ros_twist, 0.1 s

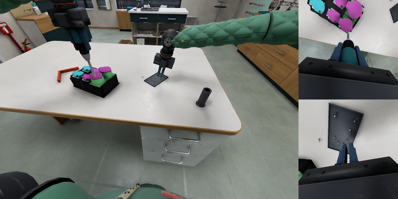R 737 13 58, 3 17 -99, -16 -97 -17, 8. L 568 334 274, 0 -1 -100, 1 -100 1, 36. Base. Camera 141 12 444, 69 8 -72, 12 -99 0

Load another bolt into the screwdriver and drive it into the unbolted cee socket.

right_twist: {linear: {x: 0.061, y: -0.019, z: -0.076}, angular: {x: -0.42, y: 0.10, z: -0.52}}
right_gripper: {position: 0.009}
left_twist: {linear: {x: -0.001, y: 0.002, z: -0.004}, angular: {x: 0.00, y: 0.00, z: 0.00}}
left_gripper: {position: 0.030}
cmd_vel: {linear: {x: 0.000, y: 0.000}, angular: {z: 0.00}}
